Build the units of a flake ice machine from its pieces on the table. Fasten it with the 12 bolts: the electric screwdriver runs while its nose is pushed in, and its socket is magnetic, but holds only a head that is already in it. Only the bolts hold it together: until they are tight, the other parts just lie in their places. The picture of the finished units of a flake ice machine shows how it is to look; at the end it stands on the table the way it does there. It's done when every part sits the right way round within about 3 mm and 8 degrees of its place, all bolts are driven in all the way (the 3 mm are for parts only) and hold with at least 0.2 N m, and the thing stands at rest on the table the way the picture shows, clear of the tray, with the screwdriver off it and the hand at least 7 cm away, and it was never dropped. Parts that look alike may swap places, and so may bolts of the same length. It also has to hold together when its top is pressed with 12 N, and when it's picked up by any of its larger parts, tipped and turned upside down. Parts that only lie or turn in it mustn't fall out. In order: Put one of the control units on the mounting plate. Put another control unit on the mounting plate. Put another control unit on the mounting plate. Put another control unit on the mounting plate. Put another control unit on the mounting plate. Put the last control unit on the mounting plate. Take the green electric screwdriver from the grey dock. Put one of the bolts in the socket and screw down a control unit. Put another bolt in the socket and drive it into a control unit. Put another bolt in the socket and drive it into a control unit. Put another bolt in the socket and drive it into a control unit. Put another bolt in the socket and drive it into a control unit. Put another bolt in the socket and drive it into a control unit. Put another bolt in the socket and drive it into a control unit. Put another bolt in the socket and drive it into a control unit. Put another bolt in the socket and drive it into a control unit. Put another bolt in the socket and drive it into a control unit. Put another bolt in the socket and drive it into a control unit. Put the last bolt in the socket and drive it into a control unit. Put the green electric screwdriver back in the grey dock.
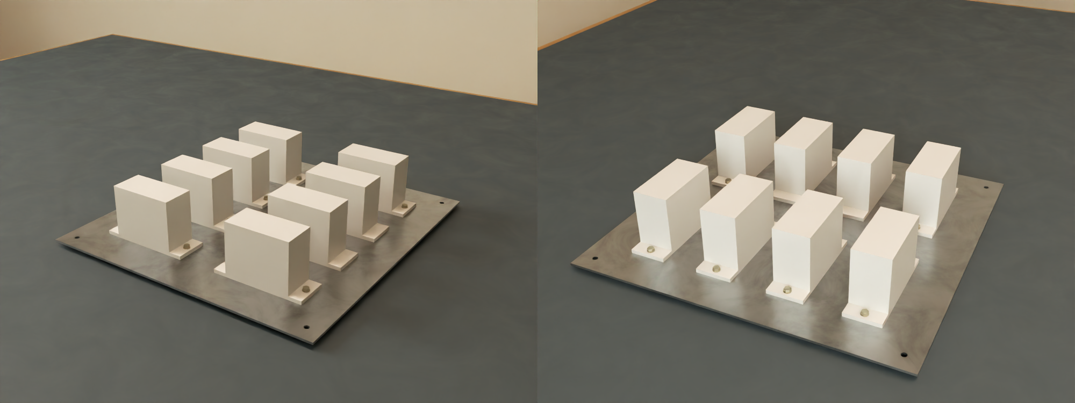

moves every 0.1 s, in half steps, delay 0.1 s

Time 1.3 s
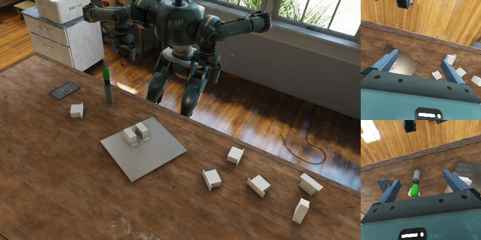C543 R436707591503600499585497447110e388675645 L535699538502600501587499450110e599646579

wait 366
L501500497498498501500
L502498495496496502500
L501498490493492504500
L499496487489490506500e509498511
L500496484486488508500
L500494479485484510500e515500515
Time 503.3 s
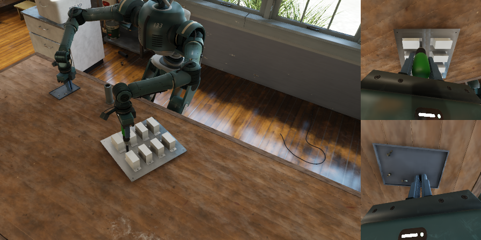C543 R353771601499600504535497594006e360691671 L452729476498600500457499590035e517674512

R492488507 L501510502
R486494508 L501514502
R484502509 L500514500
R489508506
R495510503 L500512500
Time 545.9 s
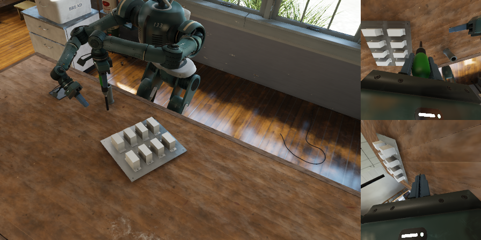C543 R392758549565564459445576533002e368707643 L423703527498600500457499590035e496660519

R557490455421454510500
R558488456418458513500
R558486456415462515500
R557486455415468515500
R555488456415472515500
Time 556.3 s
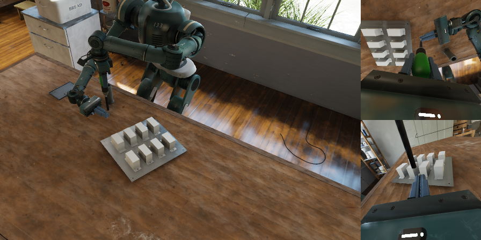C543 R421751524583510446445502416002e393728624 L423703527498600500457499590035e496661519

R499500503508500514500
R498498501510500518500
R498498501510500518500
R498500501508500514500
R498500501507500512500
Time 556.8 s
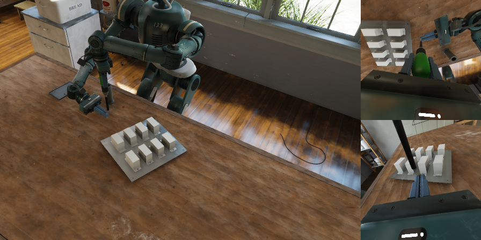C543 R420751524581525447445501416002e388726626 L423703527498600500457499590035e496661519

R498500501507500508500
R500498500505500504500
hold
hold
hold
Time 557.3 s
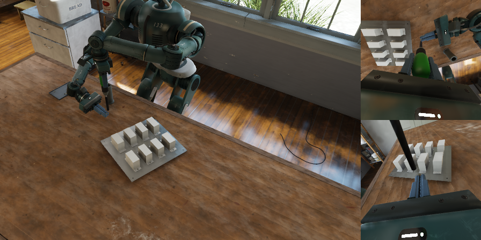C543 R420751524580531448445501416002e386724626 L423703527498600500457499590035e496661519

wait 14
L497502499
L496506497
L493512495
L492514493
L494512494
L498508496
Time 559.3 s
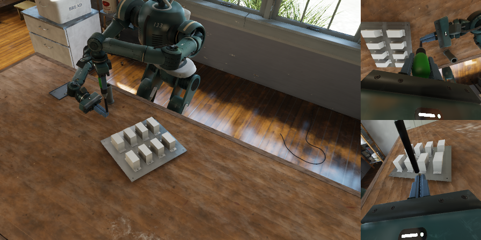C543 R420751524580531448445501416002e386724626 L422706526498600500457499590035e495662519

L500508500
L500508500
L500510500
L502512499
L502514499
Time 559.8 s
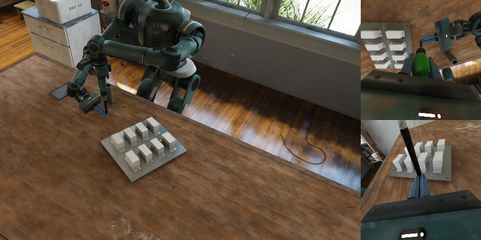C543 R420751524580531448445501416002e386724626 L422708526498600501457499590035e495663519

L500514500
R500492500 L500514500
hold
L500508500
L500504500
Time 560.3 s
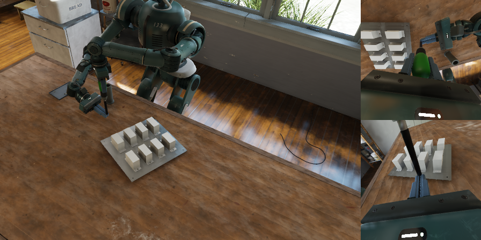C543 R420752525579532448445501417002e386724626 L422709526498600500457499590035e495664518

L500500500
L500498500
L497498504
hold
R500500500500500500500 L500500500500500500500
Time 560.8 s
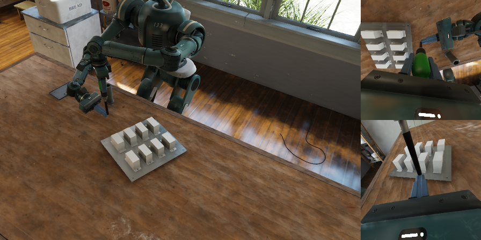C543 R420751525580531448445501416000e386724626 L422709525499600499457500590035e495663519

hold
hold
hold
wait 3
L500496500
L500494500
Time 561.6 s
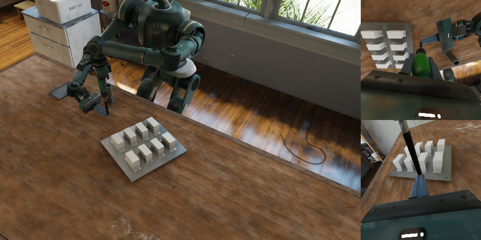C543 R420751524580532448445501416000e386723626 L422709525499600499457501590035e495663519

L500488500
L500482500
L500478500
L500480500
L500486500
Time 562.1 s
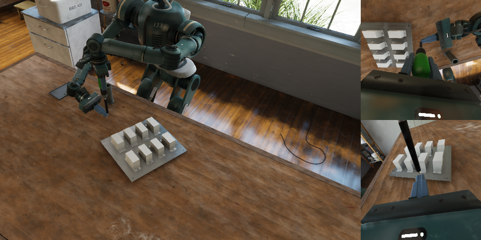C543 R420751524580531448445501416000e386723626 L422705525499600499457500590035e495662519

L500490500
hold
hold
hold
hold
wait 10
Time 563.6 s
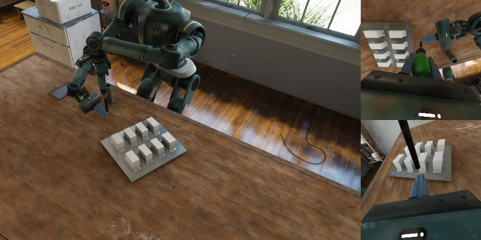C543 R420751524580531448445501416000e386724626 L422704525499600499457500590035e495661519

hold
hold
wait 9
R500500500500500500514
R500500500500500500509
hold
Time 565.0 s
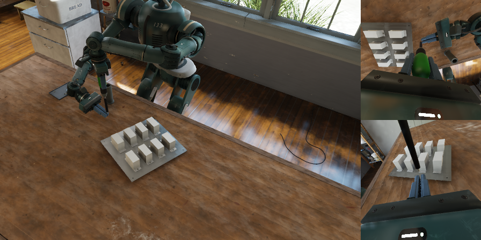C543 R420751524580531448445501416008e386724626 L422704525499600499457500590035e495661519

hold
R498498501 L501496502
R492496507 L501486502
R480494513 L511482503
R462492526504502503500 L538488507
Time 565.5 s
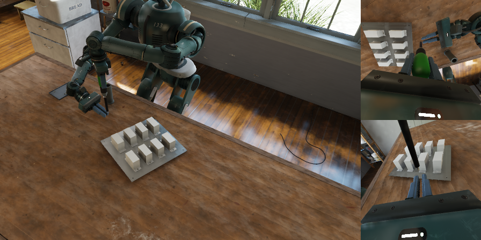C543 R419750525580531448445501416008e386723627 L422702525499600499457500590035e495660519

R443496538508504507505 L570502511
R431502552513508511500 L591512516
R423510563517512514500 L599518518503500501500
R417512569519514514500 L602520519
R417512569520512516505 L604520518
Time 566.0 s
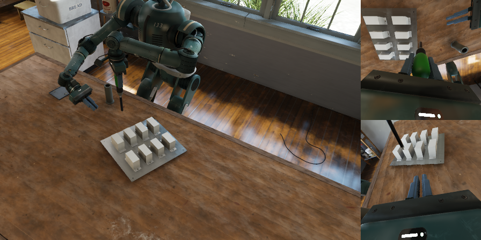C543 R402751538572543446439505421008e377720638 L442705529498600500457499590035e512662514

R417512569520512516505 L604522518
R415512570520514516500 L597524518
R415512570519516514500 L585528517
R414512568518516515500 L570536514502500499500
R414512568518516515500 L546546509
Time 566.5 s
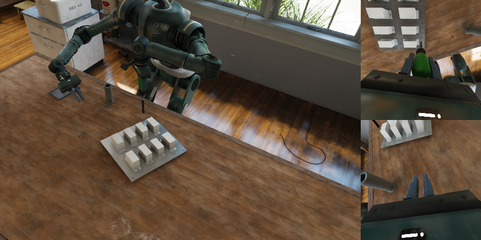C543 R380754557558562447428509431013e368713655 L467711533498600500457499590035e536667514

R414512568519516517503 L527552503e531518506
R414512568519516517500 L510552501
R412512569516518516494 L503546501
R413512571516518516500 L501532502
R414512572516518516500 L500518500
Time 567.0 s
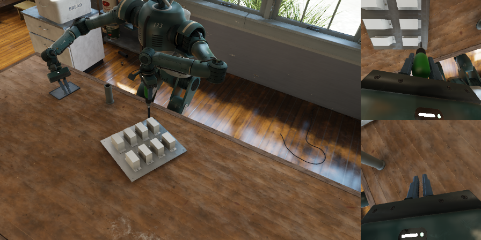C543 R357757575539578450417507445010e364706669 L472724534498600501457499590035e544673515

R413510571516518516500
R414510568516518516500
R418512566514518517500
R425518559510516515500
R448530542509512511500
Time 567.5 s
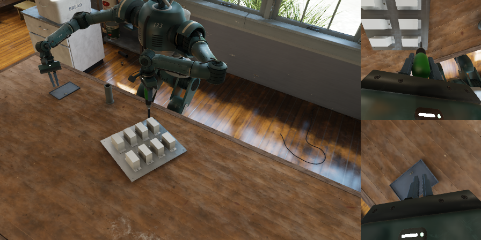C543 R335760593519588457408500460010e363701678 L472726534498600501457499590035e544674515

R471538523506508506500
R490536510
R497526504e501502497
hold
R499502498
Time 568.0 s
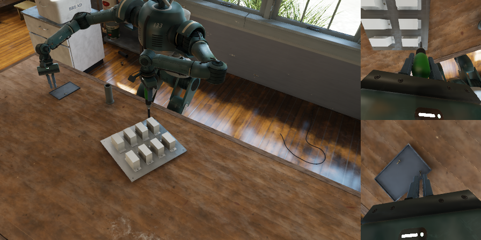C543 R329768598514590459407498464010e364702679 L472726534498600501457499590035e544674515

hold
hold
hold
hold
hold
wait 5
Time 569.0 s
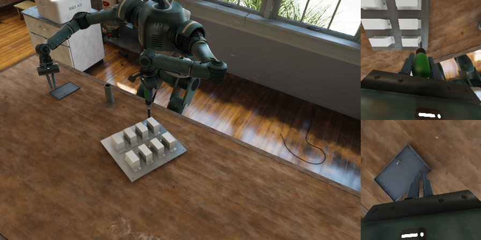C543 R329768598514590459407498464010e364701679 L472726534498600501457499590035e544673515

hold
hold
hold
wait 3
R503500496 L499500498
R505502493500498500500 L498500496
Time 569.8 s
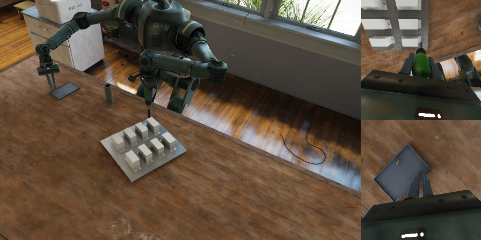C543 R329768598514590459407498464010e364701679 L472726534498600501457499590035e544673515

R507504487500496500500 L499502494
R508504482500496500500 L498502492
R509506479500496500500 L495502491
R510506481 L496500493
R506508490500498500500 L498500496
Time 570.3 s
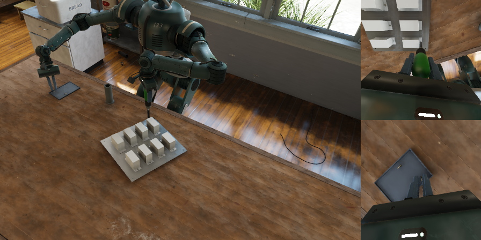C543 R331768594515590459408498462010e363702676 L471727532498600501457499590035e544674515

R503508496 L499502498
R500508500 L500504500
R500508500 L500504500
L500504500
R500504500
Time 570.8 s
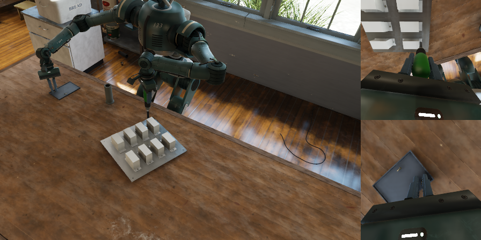C543 R332771593516590460408498461010e364704675 L471728532498600501457499590035e544674515

R500502500
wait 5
R500502500500500500497
L500500500
hold
R502498499500500500497 L501504502
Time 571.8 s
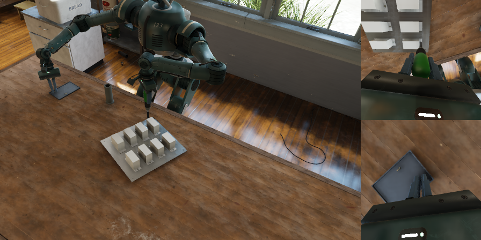C543 R331771593515590459408498461007e364704674 L471728532498600501457499590035e544675515

R502494499 L501506502
R507490496 L500506500
R514490492500500500506 L500508500
R520494487 L500510500
R522500486 L500510500
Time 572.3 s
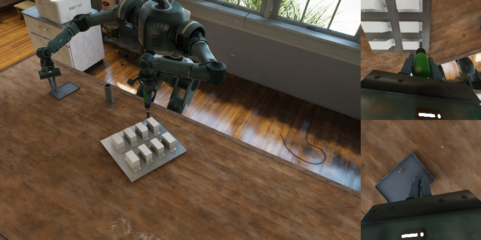C543 R333769592515590459408498461006e363703675 L471729532498600500457499590035e544675515

R517506489
R507510496 L500508500
R502508499
R500506500500500500514
R499502498500500500504
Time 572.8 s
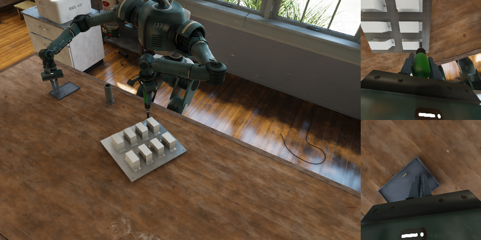C543 R336771590515590459408498461006e364704675 L471730532498600500457499590035e543675515

hold
L500508500
hold
R500496500
R500492500
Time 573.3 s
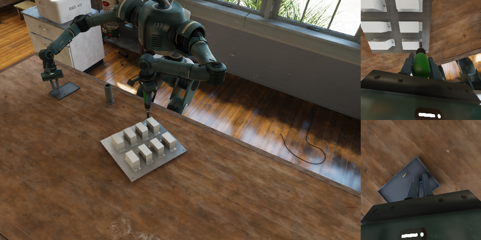C543 R336771590516590459408498461010e364704674 L471730532498600500457499590035e543675515

R500488504511506503500
R499486510523514505503
R495492516541524512500
R494500522553532517500 L500508500
R493502520548528517496
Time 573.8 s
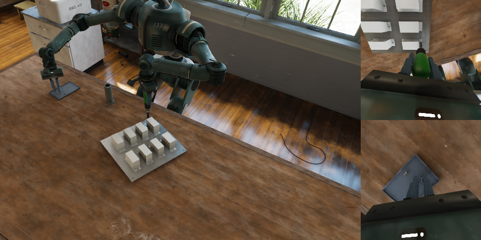C543 R336768592508596473405500470013e363701672 L471730532498600500457499590035e543675515

R494500515532520512500
R496500509517510506500
R499500503506504503505 L500508500
hold
hold
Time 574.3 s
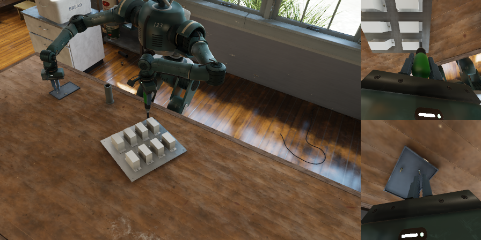C543 R335768596497600498401497485008e362700665 L471730532498600500457499590035e543675515

hold
hold
hold
hold
hold
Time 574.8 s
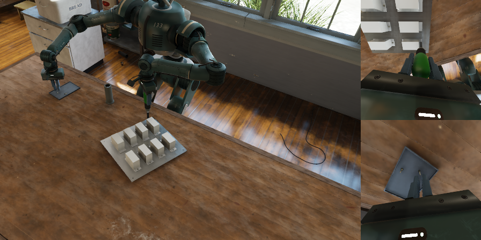C543 R335768596497600498401496485008e362700665 L471730532498600500457499590035e543675515

L500508500
hold
hold
hold
L500508500
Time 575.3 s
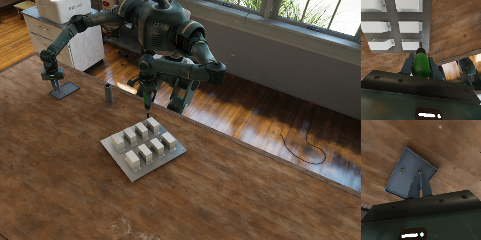C543 R335768596497600498401496485008e362700665 L471731532498600500457499590035e543675515

hold
hold
hold
hold
L500508500
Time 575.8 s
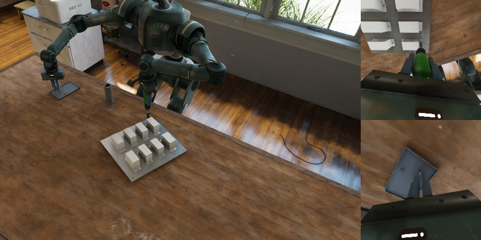C543 R335768596497600498401496485008e362700665 L471731532498600500457499590035e543675515

hold
hold
hold
hold
L500508500
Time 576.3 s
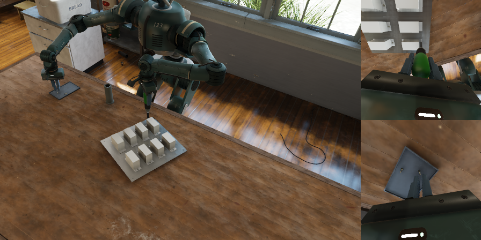C543 R335768596497600498401496485008e362700665 L471731532498600500456499590035e543676515

hold
hold
hold
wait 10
R500504500 L500506500
R501506497 L500500500
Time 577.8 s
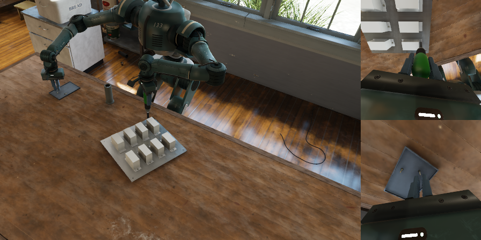C543 R335768596497600498401496485008e362700665 L471731532498600500457499590035e543676515

R502510495 L500490500
R502510495 L500476500
R502510499 L498456501
R499508503 L497432504
R499508503 L488426502e486466499
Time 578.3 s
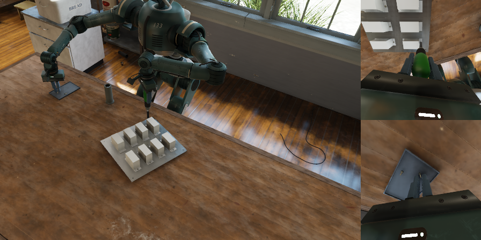C543 R335770595497600498401496485008e362700664 L471726532498600501457499590035e543674515

R500506500 L471432498
R500506500 L449444494
L425456493
L411466492
R500502500 L403472490
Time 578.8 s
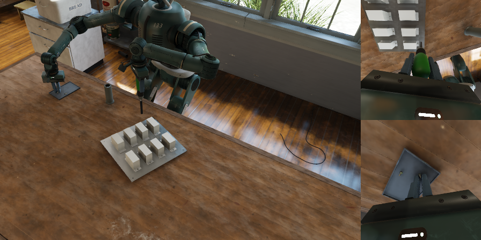C543 R335771595497600498401496485008e362701664 L461710531498600501457499590035e532666513

L401474491
L401474491
L400472489
L400472489
L419484490
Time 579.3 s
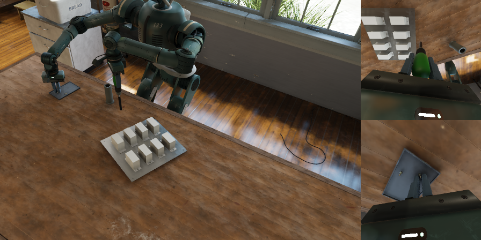C543 R335771595497600498401496485008e362701663 L435703529499600501457499590035e507662515

L448502492
L474512494
hold
L497502499
hold
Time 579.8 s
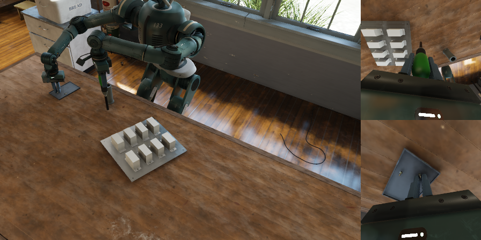C543 R335771595497600498401496485008e362701663 L422703527498600501457499590035e495661519

hold
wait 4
R500502500500500500492
hold
hold
L500498500
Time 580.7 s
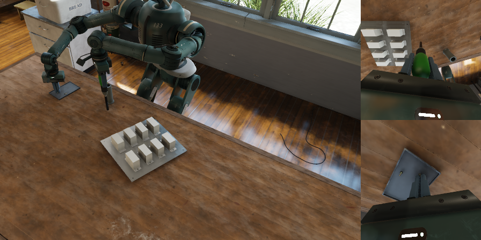C543 R335771595497600498401497485002e362701663 L423703527498600501457499590035e495661519

hold
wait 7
R500498500
R500492500
R502482499499498498500
R506468494498498496500
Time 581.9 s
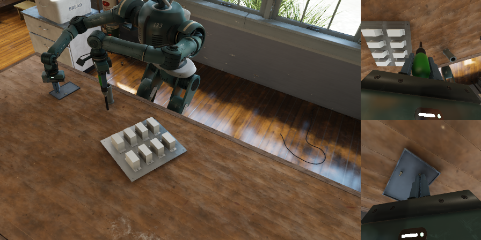C543 R335771595497600498401496485002e362701664 L422703527498600501457499590035e495661519

R520464482495494491500
R543470462489488483500
R566482445484482475500
R581488435478478469500
R589488430473476467500
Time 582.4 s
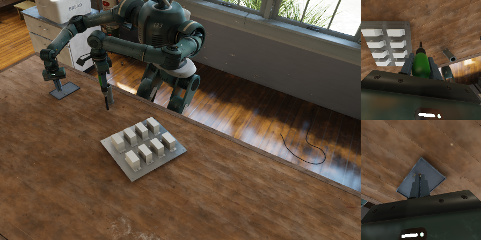C543 R344764588509599491403506477002e362700662 L423703527498600501457499590035e495661519

R590488432471476468500
R592486431471476468500
R588486428469478469500
R587486427467480470500
R587486429466480471500
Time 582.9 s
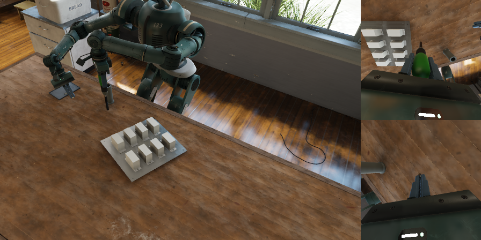C543 R367761569540587472415524452002e365707655 L422703527498600501457499590035e495661519

R588484431464480472500
R586486432465482474500
R587486429463484475500
R585484430460486474500
R584482433460488474500
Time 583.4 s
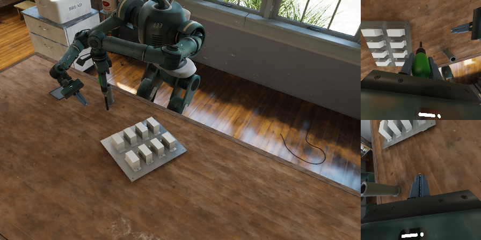C543 R390758550565563457432524431002e371717645 L422703527498600500457499590035e495661519

R584482433460490477500
R581484435461490478500
R574486439463492479500
R562486447469496481500
R550488459473498485500
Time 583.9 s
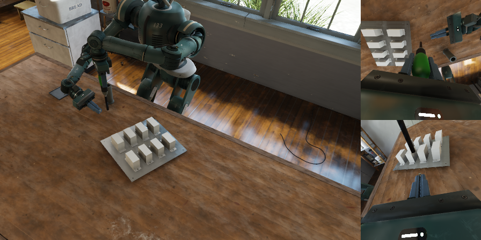C543 R411753532580530448443510418002e384726632 L423703527498600500457499590035e495661519

R538492470481498490500
R524494482487498493500
R515496490493500495500
R504498495496500497500
R502500499
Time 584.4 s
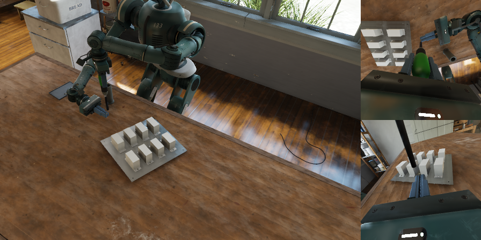C543 R421751525583513446445502416002e393729625 L422703527498600501457499590035e495661519

hold
hold
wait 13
L500502500
L499504498
L497510495
